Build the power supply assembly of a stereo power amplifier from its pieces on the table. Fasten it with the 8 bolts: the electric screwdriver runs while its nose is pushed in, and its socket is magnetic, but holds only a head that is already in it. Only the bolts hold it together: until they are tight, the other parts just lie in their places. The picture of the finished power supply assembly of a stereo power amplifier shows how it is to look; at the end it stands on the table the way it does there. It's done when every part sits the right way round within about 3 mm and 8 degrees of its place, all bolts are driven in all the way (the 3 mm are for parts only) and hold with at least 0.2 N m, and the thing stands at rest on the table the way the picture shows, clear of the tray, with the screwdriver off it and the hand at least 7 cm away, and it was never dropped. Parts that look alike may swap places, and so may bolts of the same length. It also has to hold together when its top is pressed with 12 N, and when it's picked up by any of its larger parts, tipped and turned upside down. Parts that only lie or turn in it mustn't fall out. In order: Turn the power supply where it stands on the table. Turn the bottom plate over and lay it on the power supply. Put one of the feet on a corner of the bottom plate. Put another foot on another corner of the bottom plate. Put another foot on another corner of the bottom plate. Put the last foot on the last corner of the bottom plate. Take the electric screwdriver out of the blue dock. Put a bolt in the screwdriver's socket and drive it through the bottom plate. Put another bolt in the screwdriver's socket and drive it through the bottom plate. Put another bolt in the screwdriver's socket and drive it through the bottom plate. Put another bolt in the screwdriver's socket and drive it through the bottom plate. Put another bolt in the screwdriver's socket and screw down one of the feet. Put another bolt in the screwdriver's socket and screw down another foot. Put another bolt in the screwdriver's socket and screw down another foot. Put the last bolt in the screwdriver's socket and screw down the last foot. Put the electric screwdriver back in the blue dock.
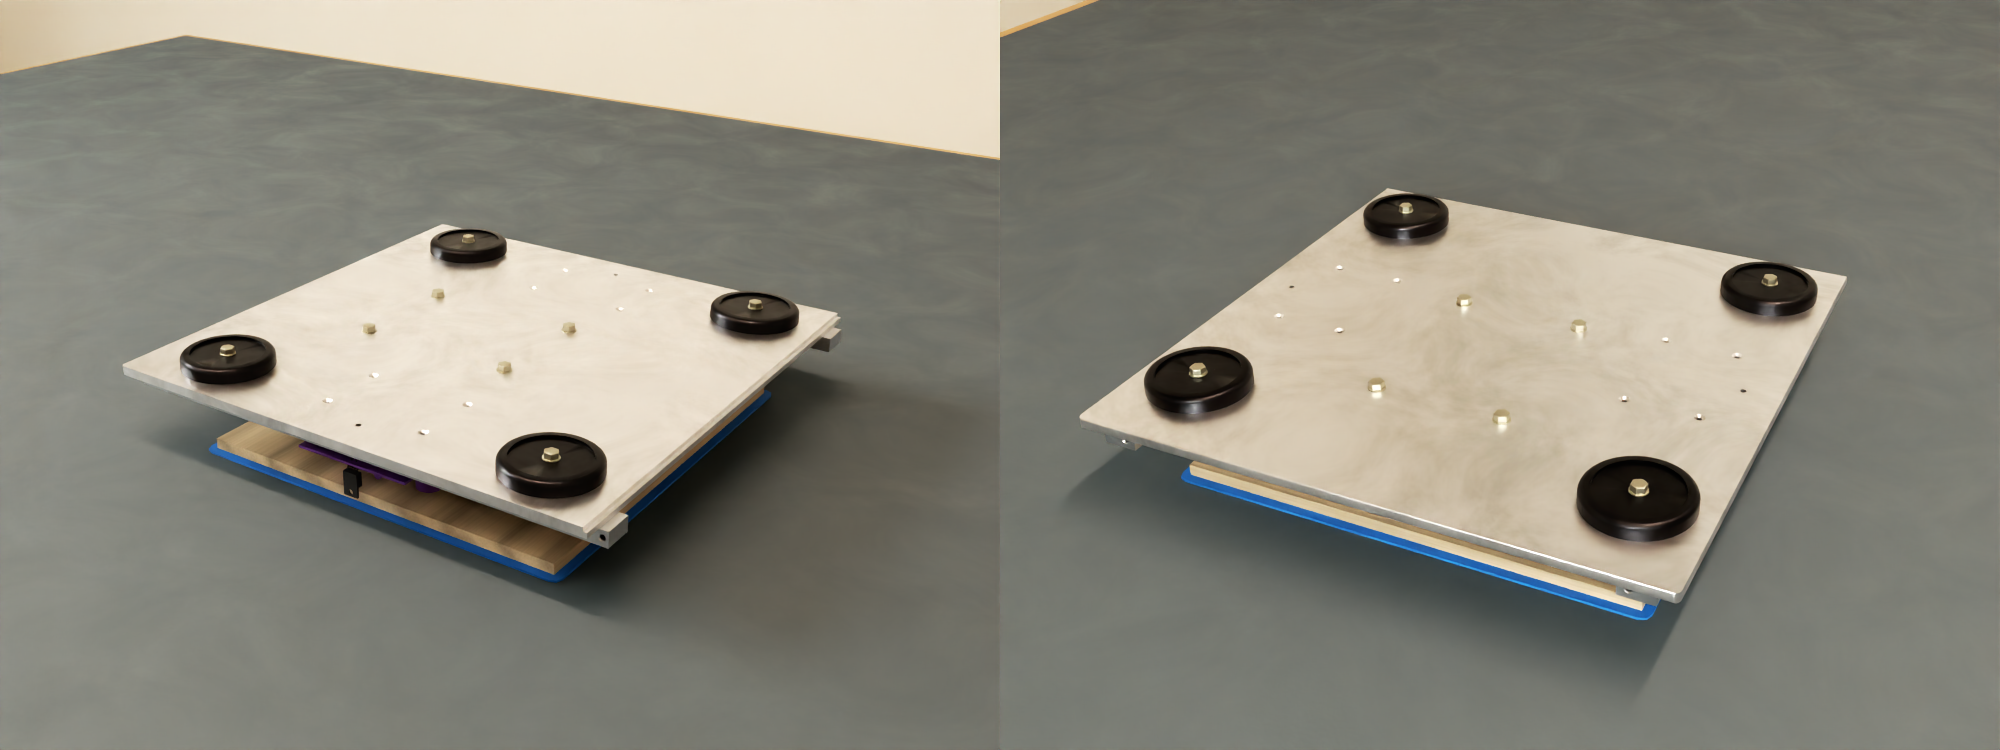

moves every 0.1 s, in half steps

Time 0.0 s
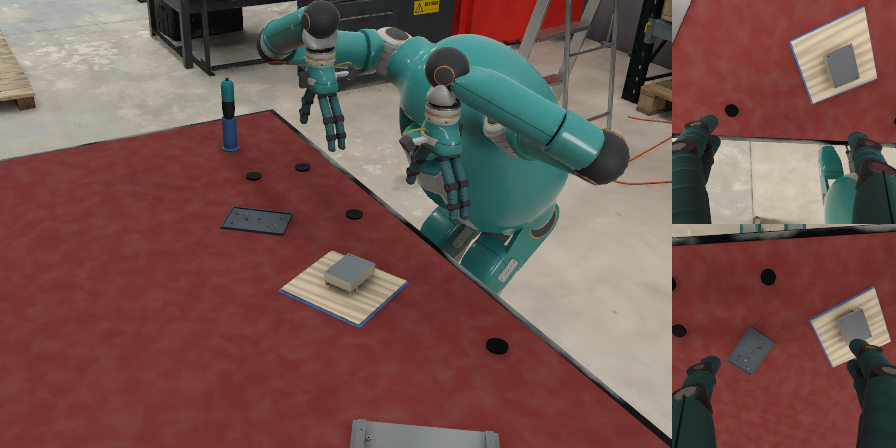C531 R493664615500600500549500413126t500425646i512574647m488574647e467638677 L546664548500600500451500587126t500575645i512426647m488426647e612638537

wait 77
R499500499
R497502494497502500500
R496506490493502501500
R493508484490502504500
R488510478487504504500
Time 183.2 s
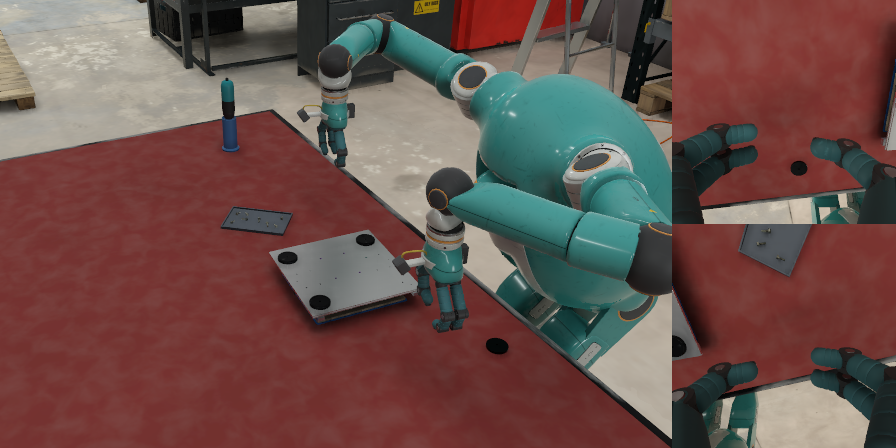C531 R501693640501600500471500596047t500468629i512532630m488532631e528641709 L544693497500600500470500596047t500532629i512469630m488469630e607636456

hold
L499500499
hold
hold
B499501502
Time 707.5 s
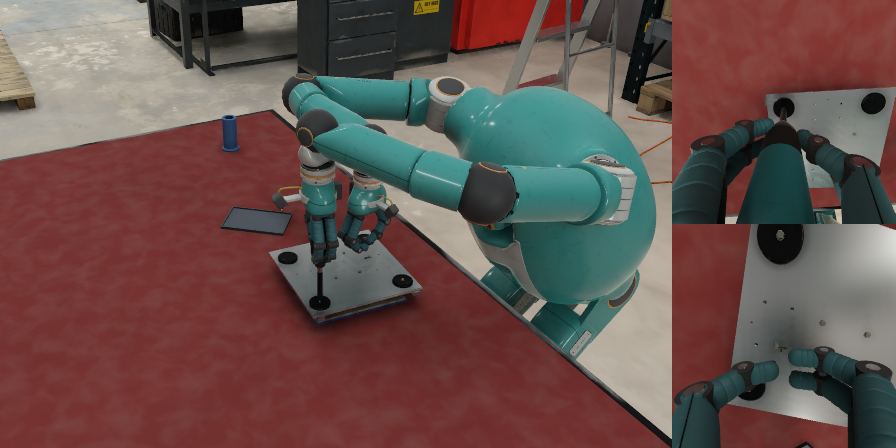C531 R518711577500600500426500433008t500487629i512512631m488512630e483655643 L495688537502600499468502595022t500520645i512482646m488479646e558637500

hold
L500500500
hold
hold
hold
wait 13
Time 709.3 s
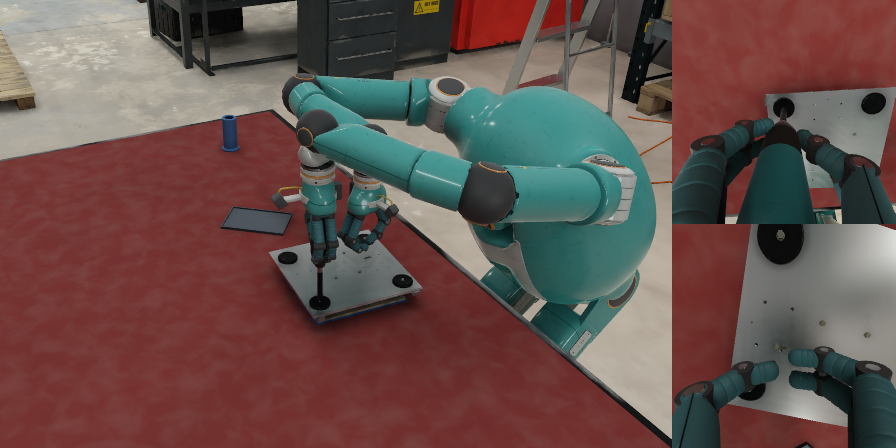C531 R518711577500600500426500433008t500487629i512512631m488512630e483655643 L495688537502600499468502595022t500520645i512482646m488479646e557637500

L503500500
L501502501
L498500504
L497500503
L497502497
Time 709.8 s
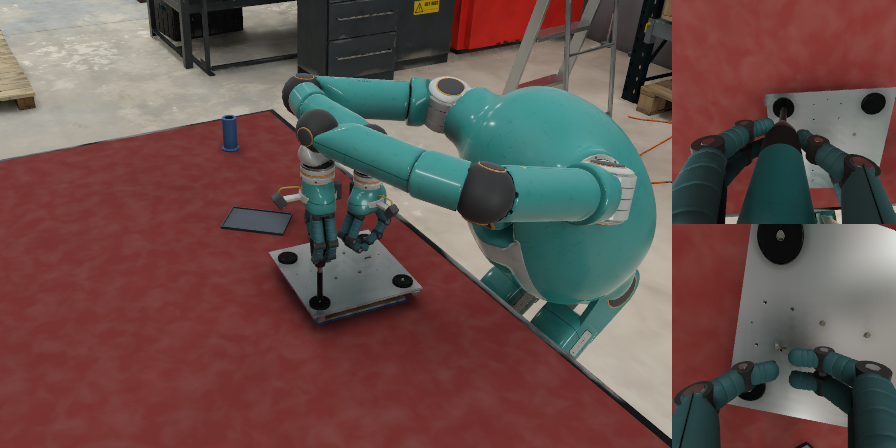C531 R518711577500600500426500433008t500487629i512512631m488512630e483655643 L494688537502600498468502595022t500520645i512482646m488479646e557637500

L500500497
L503500500
L503500503
L498500504
L496500501
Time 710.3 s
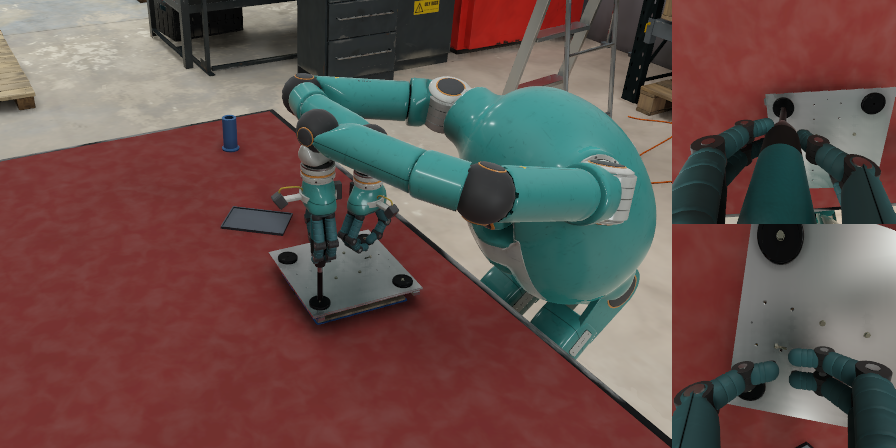C531 R518711577500600500426500433008t500487629i512512631m488512630e483655643 L495688537502600498468502595022t500519645i512482646m488479646e557637500

L496500498
L500500497
L504500496
L504500502
L501502504
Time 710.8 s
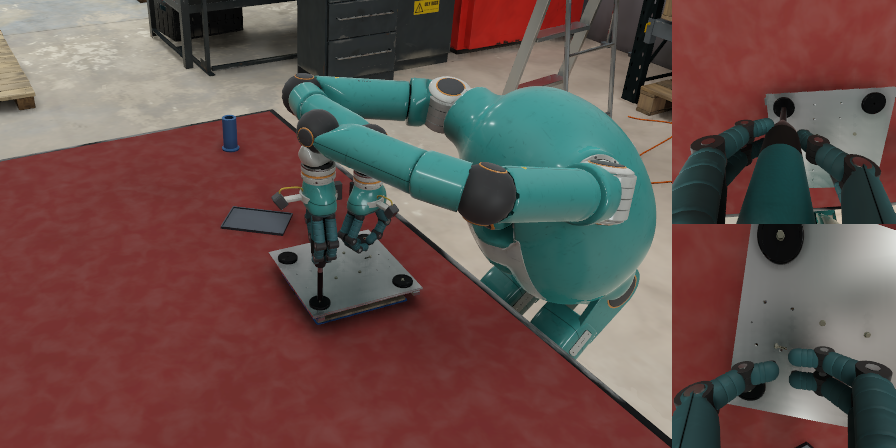C531 R518711577500600500426500433008t500487629i512512631m488512630e483655643 L495688537502600499468502595022t500520645i512482646m488479646e558637500

L498502504
L494500503
L496500498
L499500496
L503502494
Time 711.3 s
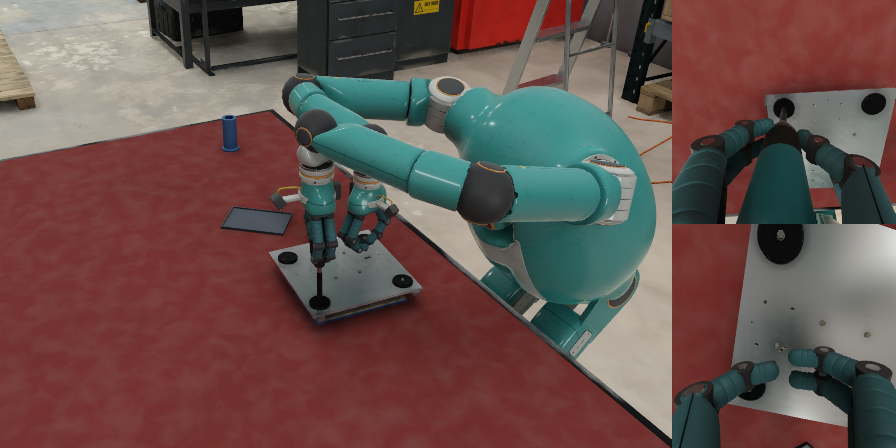C531 R518711577500600500426500433008t500487629i512512631m488512630e483655643 L494688537502600498468502595022t500520645i512482646m488479646e557637500

L506500497
L503500500
L499500501
L497500503
hold
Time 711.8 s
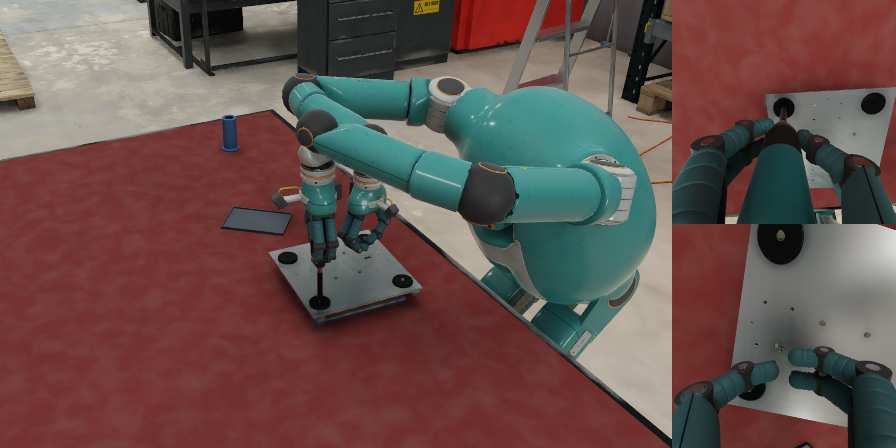C531 R518711577500600500426500433008t500487629i512512631m488512630e483655643 L495688537502600499468502595022t500520645i512482646m488479646e557637500

hold
hold
Le489552494
hold
hold
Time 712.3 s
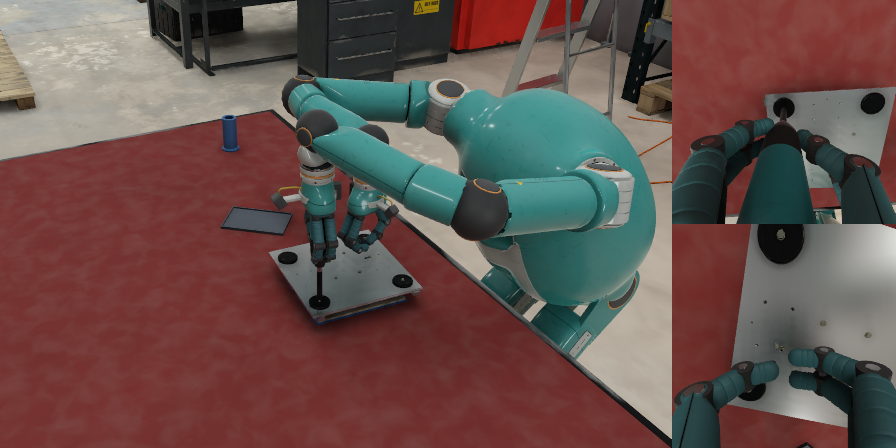C531 R518711577500600501426501433008t500487629i512512631m488512630e483656643 L494688537502600499468502595022t500520645i512482646m488479646e556644499

L501500499
hold
hold
Lt500468484
L501502499
hold
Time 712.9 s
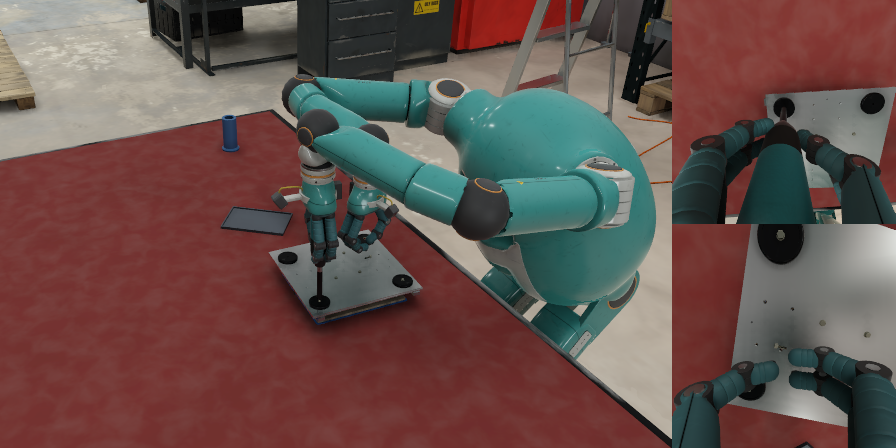C531 R518711577500600500426500433008t500487629i512512631m488512630e483656643 L495688537502600499468502595022t500520645i512482646m488479646e556643499

hold
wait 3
L501500501
L500500500
L497500497
hold
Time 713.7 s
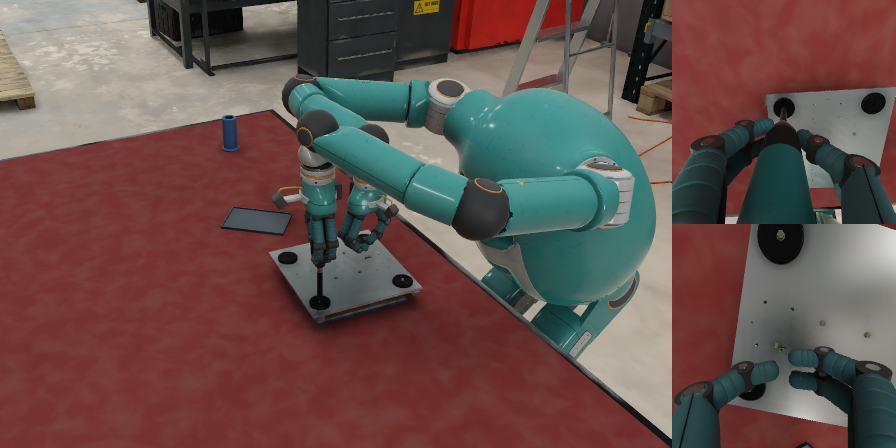C531 R518711577500600500426500433008t500487629i512512631m488512630e483656643 L495688537502600499468502595022t500520645i512482646m488479646e556643499

L504500499
L504498502
L500500503
L497500503
L496500498
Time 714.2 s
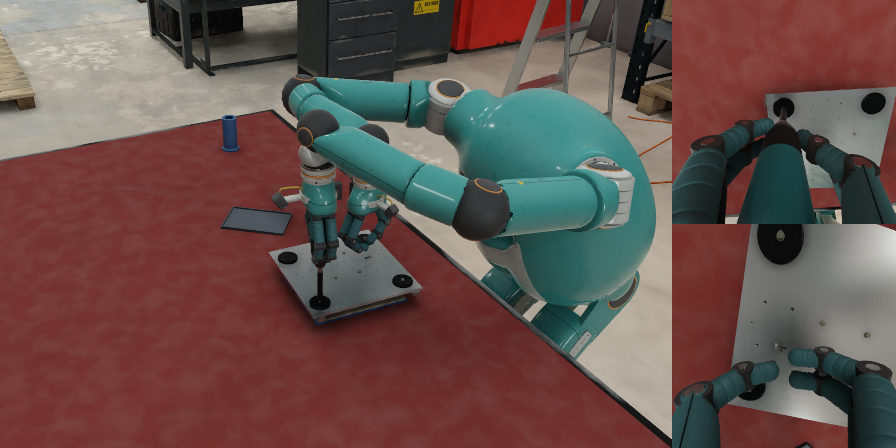C531 R518711577500600500426500433008t500487629i512512631m488512630e483656643 L495688537502600499468502595022t500520645i512482646m488479646e556643499

L499500496
L503500497
L506500500
L503500503
L498502504
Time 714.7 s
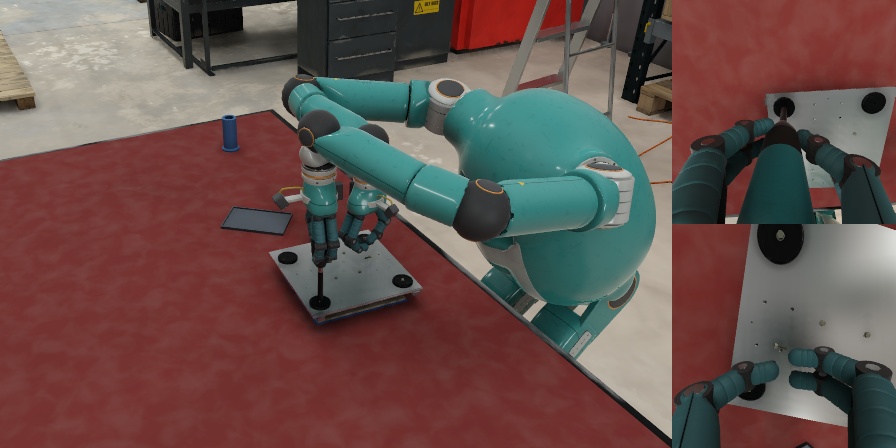C531 R518711577500600500426500433008t500487629i512512631m488512630e483656643 L495688537501600499468502595022t500520645i512482646m488479646e556643499

L494502503
L496500498
L500500494
L503500494
L506500497
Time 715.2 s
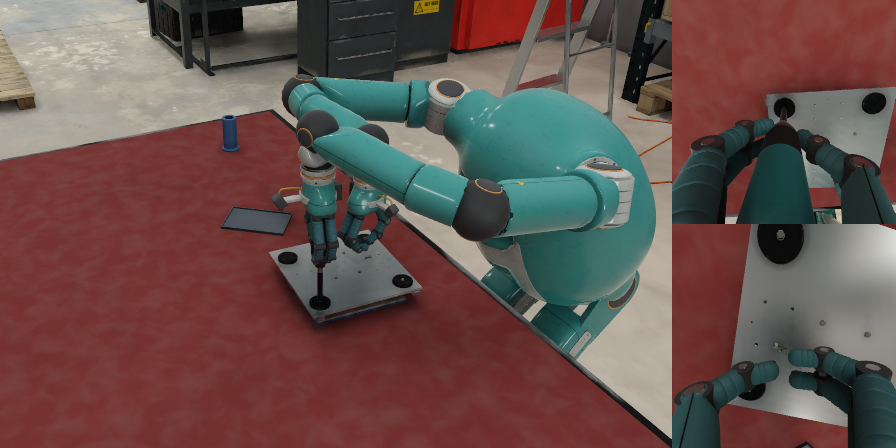C531 R518711577500600500426500433008t500487629i512512631m488512630e483656643 L495688537502600499468502595022t500520645i512482646m488480646e556644499

L506502503
L501502507
L498500504
L497500500
L499500499
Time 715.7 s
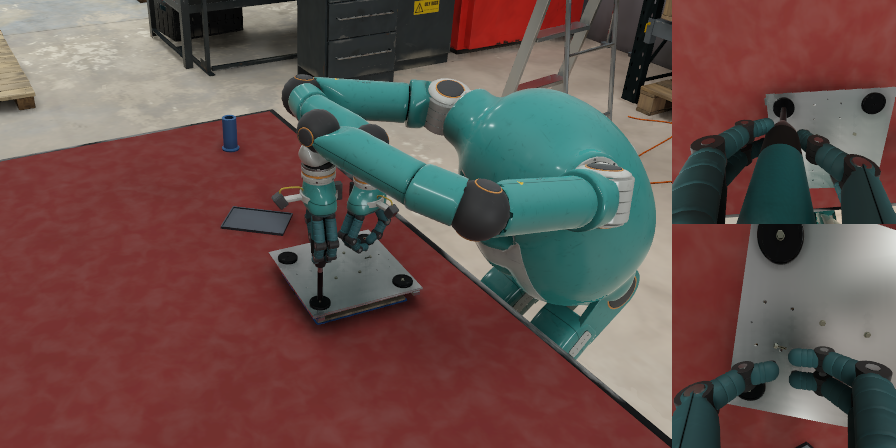C531 R518711577500600500426500433008t500487629i512512631m488512630e483656643 L495688537502600499468502595022t500520645i512482646m488479646e556643499

hold
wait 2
Le492532500
hold
hold
L500500500
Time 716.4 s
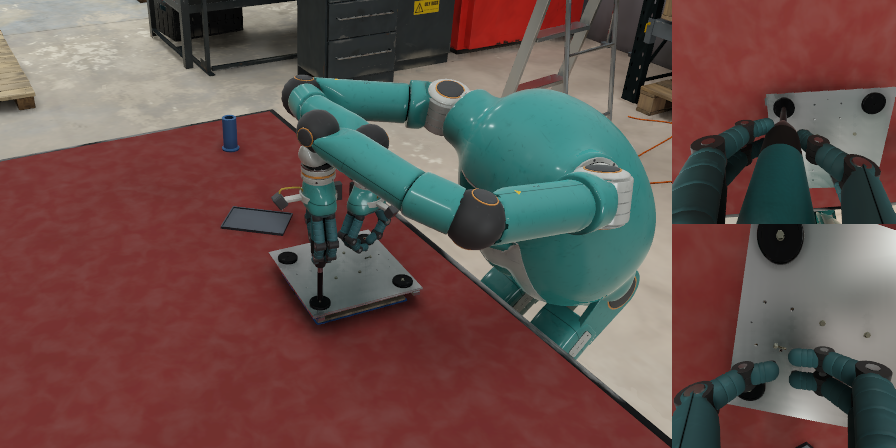C531 R518711577500600500426500433008t500487629i512512631m488512630e483656643 L495688537502600499468502595022t500520645i512482646m488479646e555648499

Le503488500
hold
hold
hold
hold
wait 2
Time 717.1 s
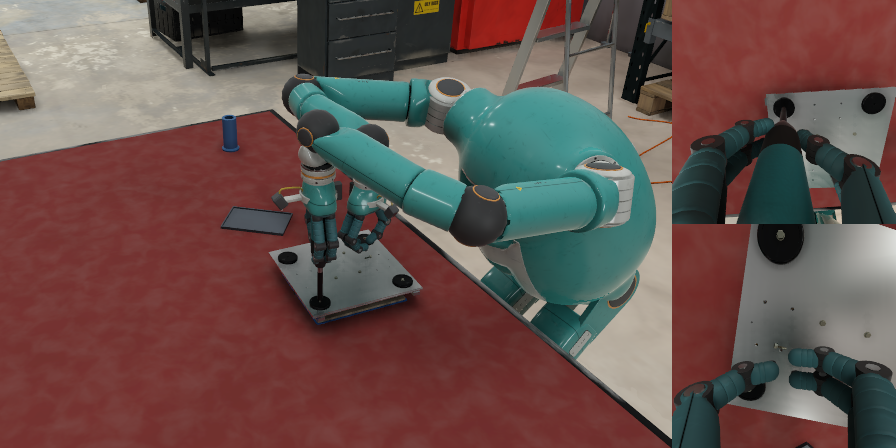C531 R518711577500600500426500433008t500487629i512512631m488512630e483656643 L495688537502600499468502595022t500520645i512482646m488479646e555646499

L500502500
L500506500
L500510500
L500512500i500522491
hold
hold
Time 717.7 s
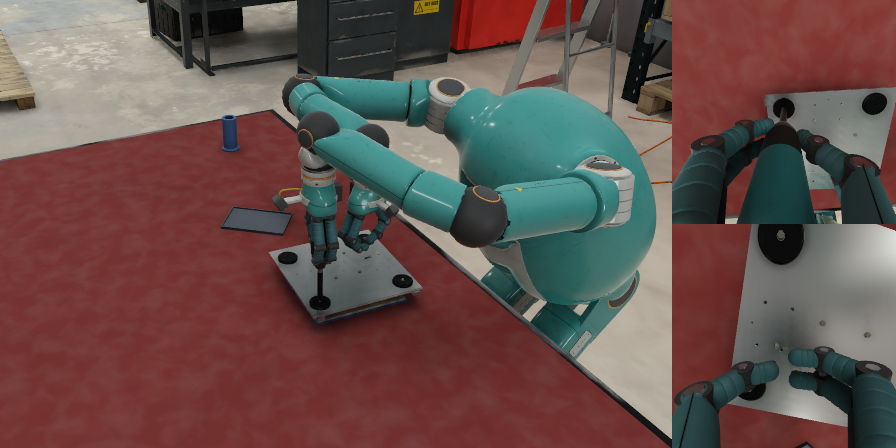C531 R518711577500600500426500433008t500487629i512512631m488512630e483656643 L495689537501600499468502595022t500520645i512482646m488479646e555646499

L500508500
L500510500
hold
hold
hold
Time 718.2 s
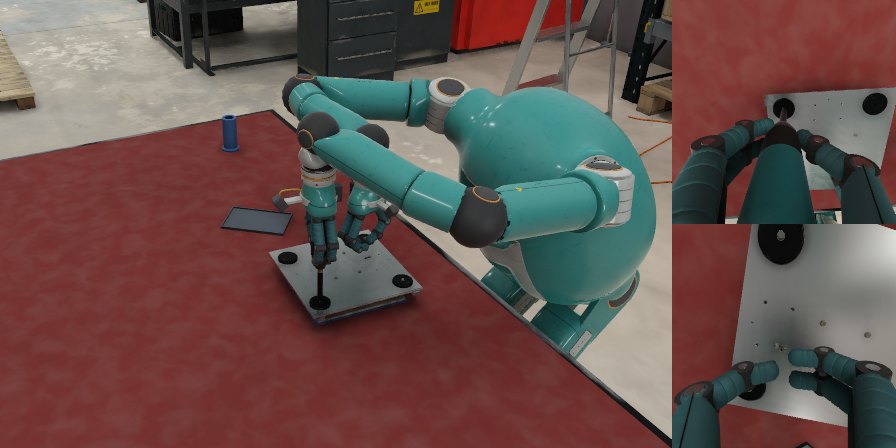C531 R518711577500600500426500433008t500487629i512512631m488512630e483656643 L495689537501600499468502595022t500520645i512482646m488479646e555647499

hold
hold
Le499512499
hold
hold
